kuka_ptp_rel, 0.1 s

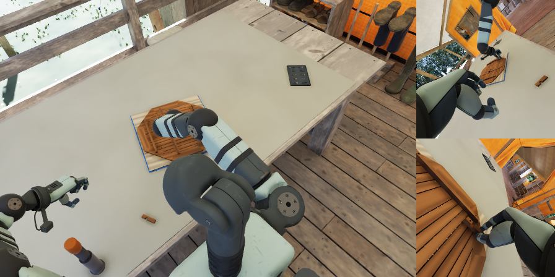R joints 114 0 10 68 70 -41 65, 528 -340 33, -2 -5 -100, -36 -93 6, 0, tips 13 30 104, 14 46 106, 5 37 57, -8 35 50. L joints 142 20 -6 90 -57 -38 -46, 510 147 199, -3 -31 -95, -30 91 -28, 16, tips 14 -19 91, 14 -59 91, 5 -36 62, -8 -34 55. Torso joints 600. Base. Camera -71 130 994, 48 -39 -79, -67 -74 -4

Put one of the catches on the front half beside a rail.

R: PTP_REL {A1 -0.13, A2 0.00, A3 0.09, A4 0.05, A5 -0.04, A6 0.11, A7 0.19}
L: GRIP(16.5)
